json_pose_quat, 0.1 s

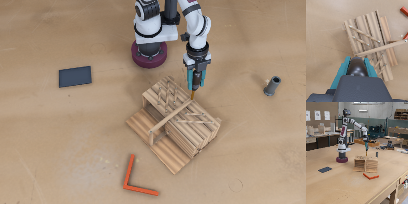R 349 127 240, 21 4 -98, 20 -98 0, 33. Camera 879 -82 1090, -49 5 -87, 13 99 -1
{"arm": {"position": [0.349, 0.127, 0.240], "rotation": [0.009, -0.989, -0.099, -0.106], "gripper": 0.033}}

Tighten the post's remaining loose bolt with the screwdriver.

{"arm": {"position": [0.349, 0.127, 0.236], "rotation": [0.012, -0.989, -0.099, -0.107], "gripper": 0.000}}
